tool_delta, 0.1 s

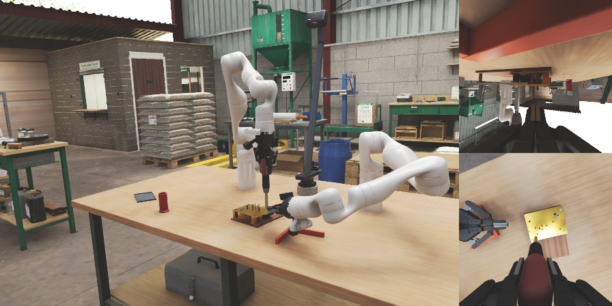R 128 320 1412, -1 100 -2, -51 1 86, 35. L 138 451 1295, -48 29 83, -86 0 -51, 0. Camera 1297, -1 18 98, 100 5 0

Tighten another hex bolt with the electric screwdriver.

R499500505500500500490 L500500500
